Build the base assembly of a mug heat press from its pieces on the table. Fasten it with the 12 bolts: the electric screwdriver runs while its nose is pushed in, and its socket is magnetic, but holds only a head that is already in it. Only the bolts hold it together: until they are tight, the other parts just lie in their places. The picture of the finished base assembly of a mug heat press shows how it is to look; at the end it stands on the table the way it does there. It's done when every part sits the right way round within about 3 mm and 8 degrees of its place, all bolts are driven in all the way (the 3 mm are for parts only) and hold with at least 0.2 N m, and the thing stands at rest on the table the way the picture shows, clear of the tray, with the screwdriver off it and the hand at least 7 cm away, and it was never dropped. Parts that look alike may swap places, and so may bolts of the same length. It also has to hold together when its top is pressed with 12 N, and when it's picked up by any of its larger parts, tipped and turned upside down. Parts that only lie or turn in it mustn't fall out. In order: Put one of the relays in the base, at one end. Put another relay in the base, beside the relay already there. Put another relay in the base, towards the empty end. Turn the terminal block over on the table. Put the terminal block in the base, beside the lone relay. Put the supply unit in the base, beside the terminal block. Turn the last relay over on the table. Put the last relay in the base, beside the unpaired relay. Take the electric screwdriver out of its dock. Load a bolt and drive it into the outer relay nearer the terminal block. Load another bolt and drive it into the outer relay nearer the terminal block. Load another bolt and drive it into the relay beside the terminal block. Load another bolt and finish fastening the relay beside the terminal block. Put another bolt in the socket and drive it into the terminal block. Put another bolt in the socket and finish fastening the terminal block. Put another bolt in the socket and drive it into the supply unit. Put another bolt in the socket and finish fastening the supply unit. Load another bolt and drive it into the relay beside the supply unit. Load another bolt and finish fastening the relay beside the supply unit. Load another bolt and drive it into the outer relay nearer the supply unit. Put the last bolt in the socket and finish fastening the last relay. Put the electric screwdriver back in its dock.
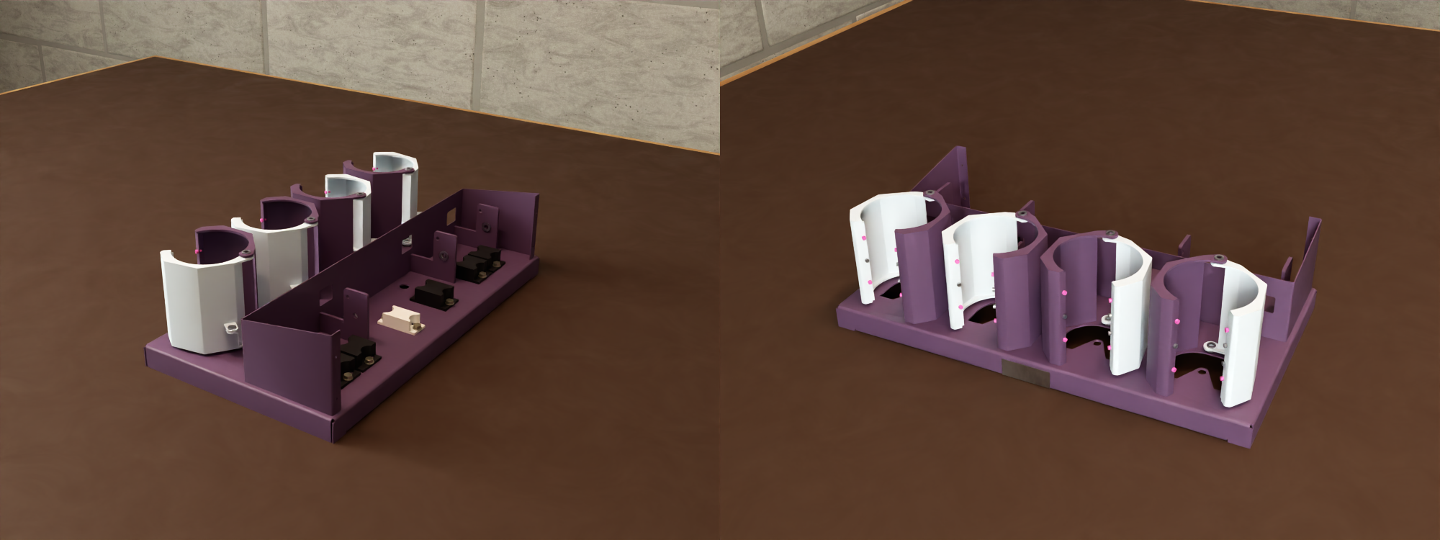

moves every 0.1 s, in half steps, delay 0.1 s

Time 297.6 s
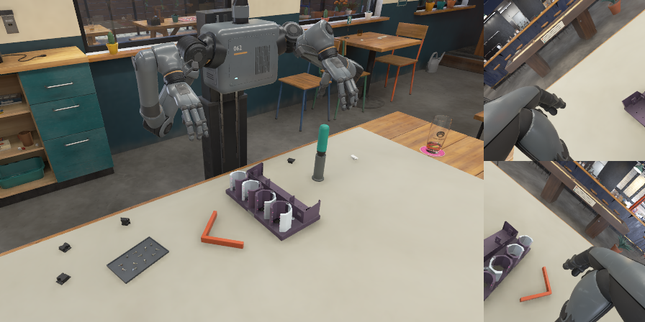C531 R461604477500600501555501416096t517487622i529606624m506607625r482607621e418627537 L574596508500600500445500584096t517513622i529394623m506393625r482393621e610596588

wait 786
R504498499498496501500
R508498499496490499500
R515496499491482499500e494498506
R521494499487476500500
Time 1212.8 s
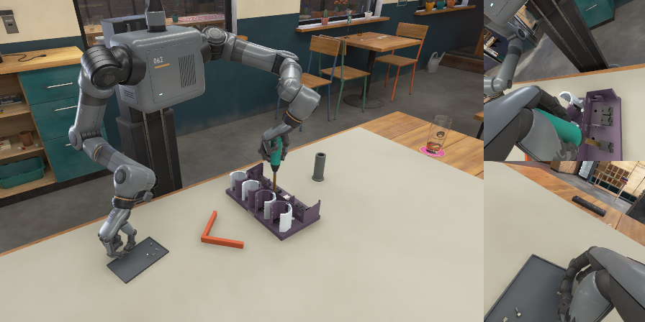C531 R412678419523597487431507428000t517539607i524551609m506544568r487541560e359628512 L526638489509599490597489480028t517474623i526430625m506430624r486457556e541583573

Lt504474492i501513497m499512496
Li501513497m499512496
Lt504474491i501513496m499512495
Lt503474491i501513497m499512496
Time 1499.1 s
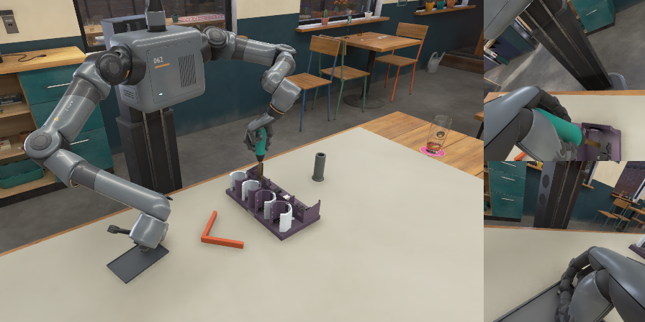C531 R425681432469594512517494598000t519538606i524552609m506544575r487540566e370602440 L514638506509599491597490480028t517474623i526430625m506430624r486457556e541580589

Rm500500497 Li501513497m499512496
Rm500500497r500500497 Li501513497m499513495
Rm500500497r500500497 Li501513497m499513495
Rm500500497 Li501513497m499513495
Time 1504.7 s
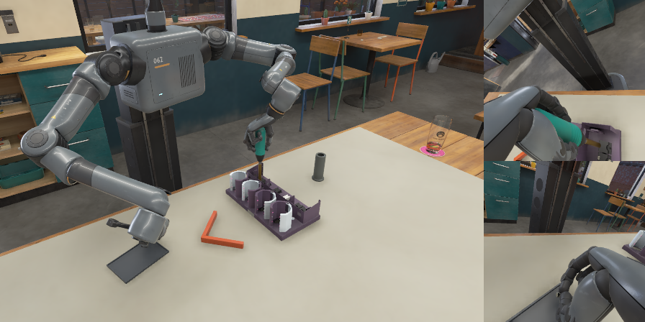C531 R426676431467593513524495597000t518538607i524550609m506544568r487541560e369600439 L514638506509599491597490480028t517474623i526430625m506430624r486457556e540580589

R546480480494536519500 L501512502i501513497m499512496
R551482476495540521500 Li501513497m499512496
R555484475495542523500 L500510500i501513497m499512496
R557484474498540524500 Li501513497m499512496
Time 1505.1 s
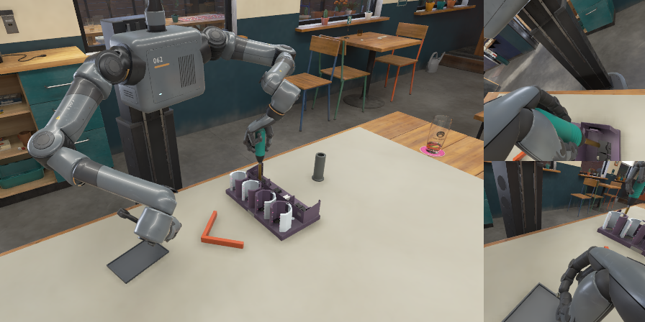C531 R435671427458589519548504587000t518538607i524550609m506544568r487541560e375601437 L514639506509599491597489480028t517474623i526430624m506430624r486457556e540581589

R555486475500540523500 Li501513497m499512496
R555486476502540523500 L501508502i501513497m499512496
R555486476503540522500 Li501513497m499512496
R555488476505540521500 Li501513497m499512496
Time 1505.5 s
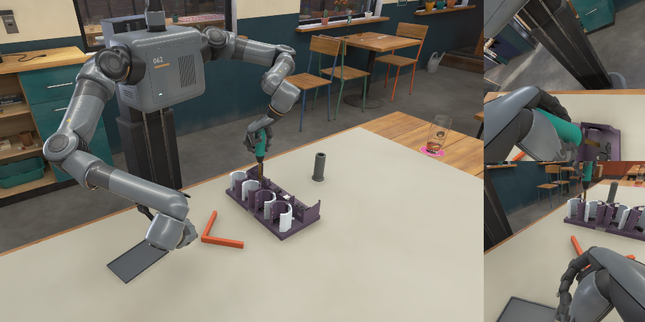C531 R447668422451580533571515569000t518538607i524550609m506544568r487541560e386602435 L514640506509599491597489480028t517474623i526430624m506430624r486457556e540581589

R556490478505542521500 Li501513497m499512496
R556490478507542521500 L502508499i501513497m499512496
R556490478511540519500 Li501513497m499512496
R555488483513540519500 Li501513497m499512496
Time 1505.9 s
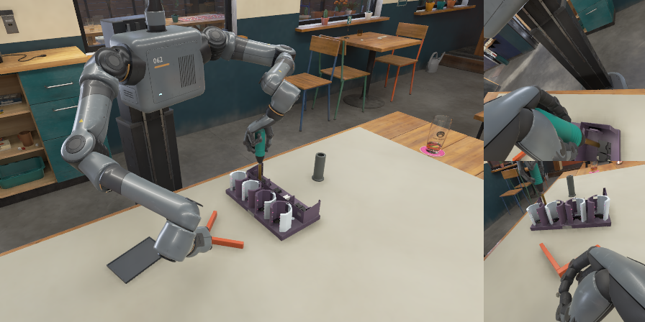C531 R461665418452568555587527542000t518538607i524550609m506544568r487541560e402602434 L514640506509599491597489480028t517474623i526430624m506430624r486457556e540581589

R556488485512540517500 Li501513497m499512496
R555488487514540516500 L501508502i501513497m499512496
R555488494518542515500 Li501513497m499512496
R553488501517542513500 Li501513497m499512496
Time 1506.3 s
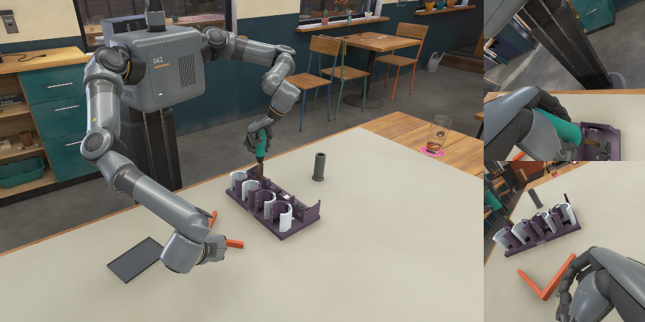C531 R472662415462557573592534521000t518538607i524550609m506544568r487541560e411600434 L514640506509599491597489480028t517474623i526430624m506430624r486457556e540581589

R549488508518540511500e497502499 L500508500i501513497m499512496
R544488516520540510500 Li501513497m499512496
R538488525522542507500 Li501513497m499512496
R527488535521542505500 Li501513497m499512496
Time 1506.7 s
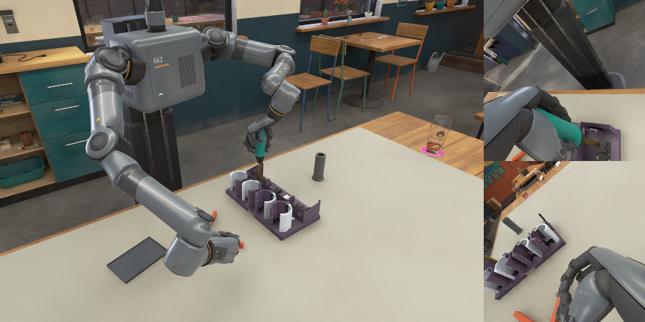C531 R485658418486540591591542496000t518538607i524549609m506544568r487541560e408602435 L514640506509599491597489480028t517474623i526430624m506430624r486457556e540581589

R516488545523542505500 L501508502i501513497m499512496
R506490553524542502500 Li501513497m499512496
R497494558523542500500 Li501513497m499512496
R489496561523542498500 L500508500i501513497m499512496
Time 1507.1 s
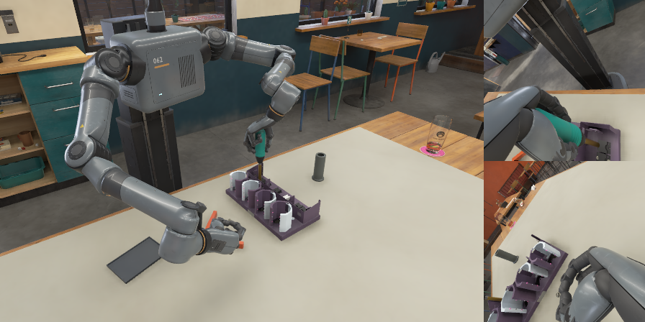C531 R489656427511526596586547478000t518538607i524549609m506544568r487541560e393608438 L514640506509599491597489480028t517474623i526430624m506430624r486457556e540581589

R486498562524542496500 Li501513497m499512496
R481500562523542494500e405514548 L501510502i501513497m499512496
R481504560523542492500 Li501513497m499512496
R480506553520538491500 Li501513497m499512496
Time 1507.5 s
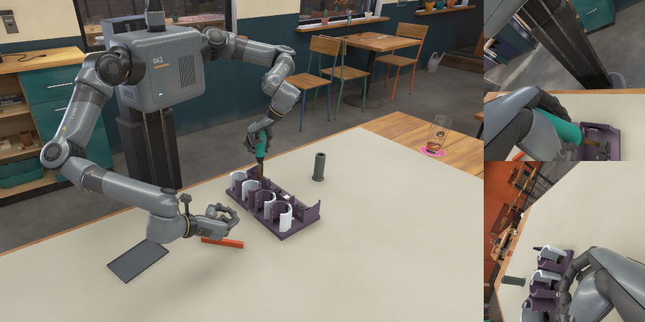C531 R487654440541509591577550460000t518539607i524549609m506544568r487541560e372612447 L514640506509599491597489480028t517474623i526430624m506431624r486457556e540581589

R485508548518532492500 Li501513497m499512496
R488506534514524493500 Li501513497m499512496
R492506520509516495500 Lt500474491i501513497m499511496
R497506510503508497500 L501510502502502499500t497474491i501514497m499511497
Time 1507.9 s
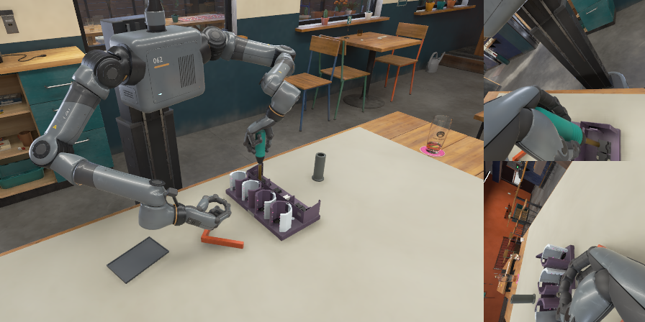C531 R484655450563494577568552448000t518539607i524549609m506544568r487541560e358615460 L514640506509599491598489481027t522474623i526429625m506432624r486457556e540581589

Lt495474491i501514497m499510497
R501500502 Li501514497m499511496
Lt501474491i501513497m499512496
Li501512497m499512496
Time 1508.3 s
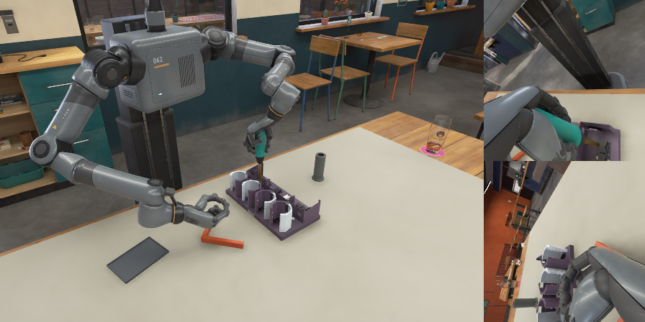C531 R483655451565493576568551447000t518539607i524549609m506544568r487541560e357616461 L514640506509599491597489480028t516475623i526430624m506430624r486457556e540581589

L501506502i501512497m499512496
L501502502t503473491i501512497m499512496
L502496499i501512497m499512496
L502490499i501512497m499512496
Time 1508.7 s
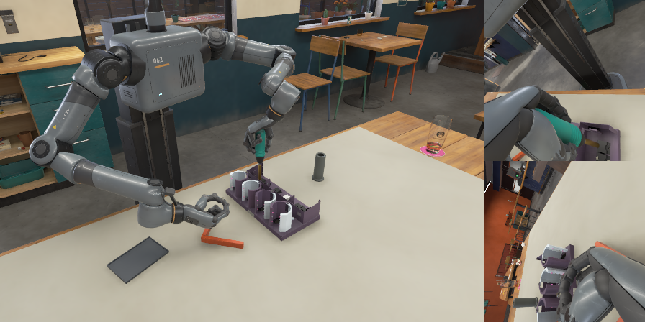C531 R483655451565493576568551447000t518539607i524549609m506544568r487541560e357616461 L514640506509599491597489480028t516475623i526430624m506431624r486457556e540581589

L500482500i501512497m499512496
L500474500i501512497m499512496
L498466501i501512497m499512496
L498474501i501512497m499512496
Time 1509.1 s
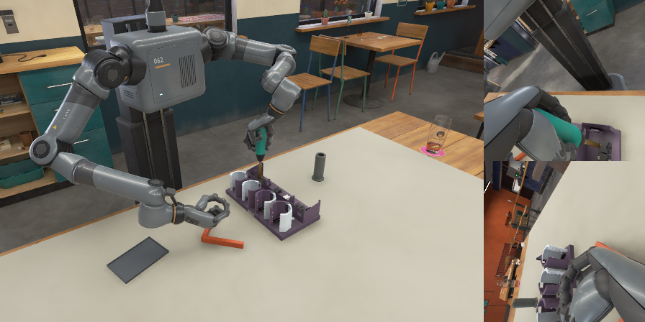C531 R484656451565493576568552447000t518539607i524549609m506544568r487541560e357616461 L514637506509599491597490480028t516475623i526430624m506430624r486457556e541580589

L500480500i501512497m499512496
L500488500i501512497m499512496
L500494500t504473491i501512497m499512496
Li501512497m499512496
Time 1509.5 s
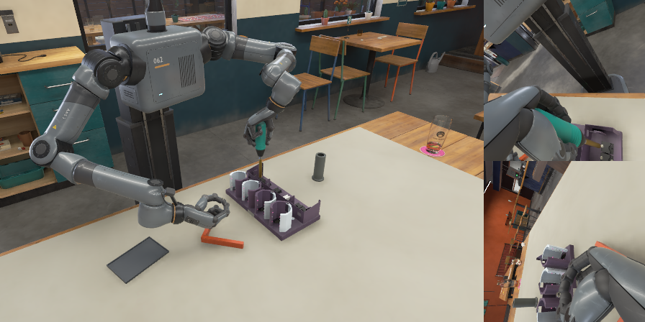C531 R484655451565493576568552447000t518539607i524549609m506544568r487541560e357616461 L514633506509599491597489480028t516475623i526430624m506431624r486457556e541578589

Li501512497m499512496
Li501512497m499512496
R500500500 Li501512497m499512496
Li501512497m499512496
Li501512497m499512496
Li501512497m499512496
Li501512497m499512496
Li501512497m499512496
Li501512497m499512496
Li501512497m499512496
Li501512497m499512496
Li501512497m499512496
Li501512497m499512496
Li501512497m499512496
Li501512497m499512496
Lt504473491i501512497m499512496
Li501512497m499512496
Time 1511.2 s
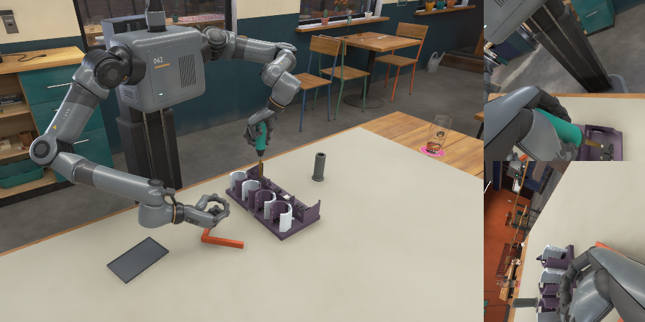C531 R484656451565493576568552447000t518539607i524549609m506544568r487541560e358616461 L514633506509599491597489480028t516475623i526430624m506431624r486457556e541578589

Li501512497m499512496
Li501512497m499512496
Li501512497m499512496
Li501512497m499512496
Li501512497m499512496
Li501512497m499512496
Li501512497m499512496
Li501512497m499512496
Li501512497m499512496
Li501512497m499512496
Li501512497m499512496
Li501512497m499512496
Li501512497m499512496
Li501512497m499512496
Li501512497m499512496
Li501512497m499512496
Li501512497m499512496
Li501512497m499512496
Lt503473491i501512497m499512496
Li501512497m499512496
Li501512497m499512496
Li501512497m499512496
Li501512497m499512496
Li501512497m499512496
Li501512497m499512496
Li501512497m499512496
Li501512497m499512496
Li501512497m499512496
Li501512497m499512496
Li501512497m499512496
Li501512497m499512496
Li501512497m499512496
Li501512497m499512496
Li501512497m499512496
Li501512497m499512496
Li501512497m499512496
Li501512497m499512496
Li501512497m499512496
Li501512497m499512496
Li501512497m499512496
Li501512497m499512496
Li501512497m499512496
Li501512497m499512496
Li501512497m499512496
Li501512497m499512496
Li501512497m499512496
Li501512497m499512496
Li501512497m499512496
Li501512497m499512496
Li501512497m499512496
Li501512497m499512496
Li501512497m499512496
L498496501i501512497m499512496
L497488499500502500500i501512497m499512496
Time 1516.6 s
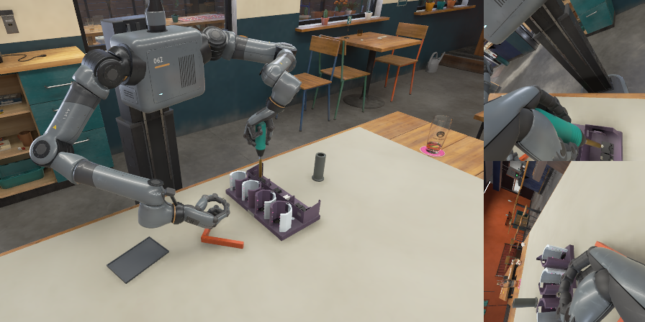C531 R484656451565493576568552447000t518539607i524549609m506544568r487541560e358616461 L514633506509599491597489480028t517475623i526430624m506431624r486457556e541578589

L499476496500504500500i501512497m499512496
L494456489500506500500i501512497m499512496
L490438482500508500500i501512497m499512496
L485424469500512500500i501512497m499512496
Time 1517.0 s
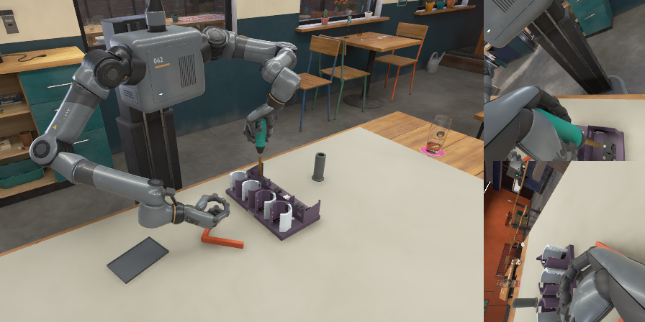C531 R484656451565493576568552447000t518539607i524549609m506544568r487541560e358616461 L514628505509599491597489477028t517475623i526430624m506431624r486457556e542577587

L478418455500516500500i501512497m499512496e507474436
L470422438500516500500i501512497m499512496
L464432426500516500500i501512497m499512496
R503500503 L458446417500516500500i501512497m499512496
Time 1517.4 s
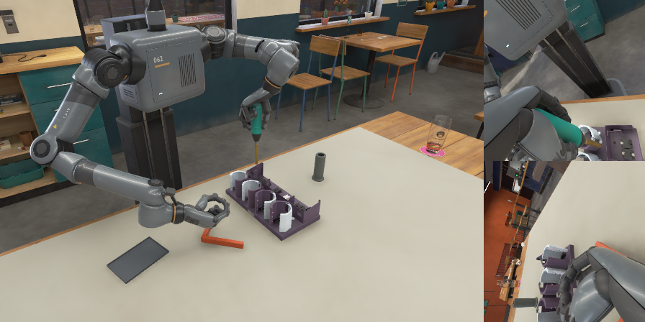C531 R484656451565493576568552447000t518539607i524549609m506544568r487541560e358616461 L508610494508599490593489466028t517475623i526430624m506431624r486457556e542571569

R507500508 L456458411500516500500i501512497m499512496
R515498520 L456476410500516500500i501512497m499512496e469484394
R525498529 L456494410498516501500i501512497m499512496
R529500534 L462508420498514501500i501512497m499512496
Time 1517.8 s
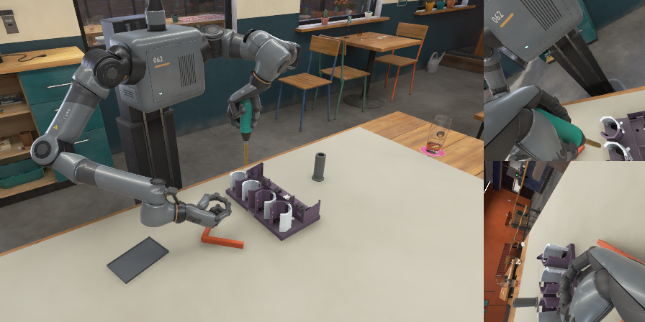C531 R486655454565493576568551447000t518539607i524549609m506544568r487541560e359616460 L499603474506599490588490454028t517475623i526430624m506431624r486457556e536568545

R530498536e514500485 L467520435498512501500i501512497m499512496
R523498530 L478524455497510499500i501512497m499512496
R515500520 L487522475497506499500i501512497m499512496
R508498512 L495514491i501512497m499512496
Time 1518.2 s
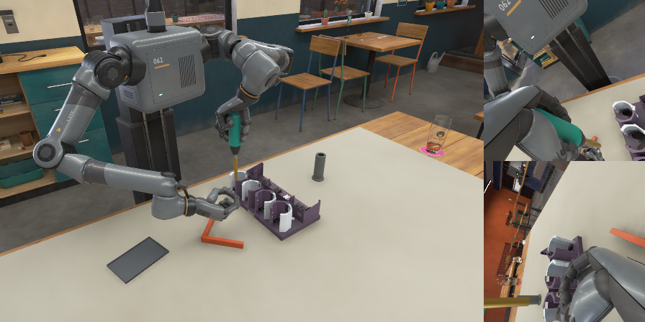C531 R491656460565493576568551447000t518539607i524549609m506544568r487541560e361617458 L492606462505599490584490447028t517475623i526430624m506431624r486457556e529569535

Li501512497m499512496
L501498502i501512497m499512496
Li501512497m499512496
Lt502473491i501512497m499512496
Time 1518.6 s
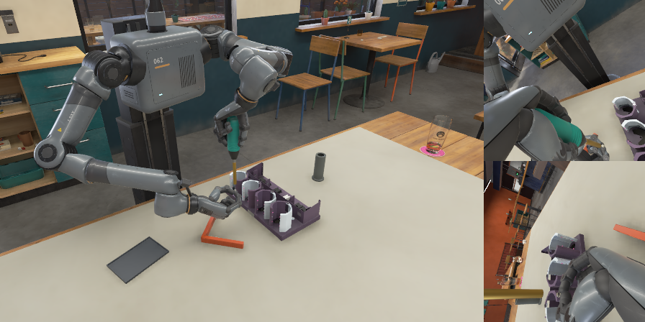C531 R493655461565493576568551447000t518539607i524549609m506544568r487541560e362617458 L492609461505599489584490447028t517475623i526430624m506431624r486457556e529570534

R500500500 Li501512497m499512496
Li501512497m499512496
Lt503473491i501512497m499512496
Li501512497m499512496
Li501512497m499512496
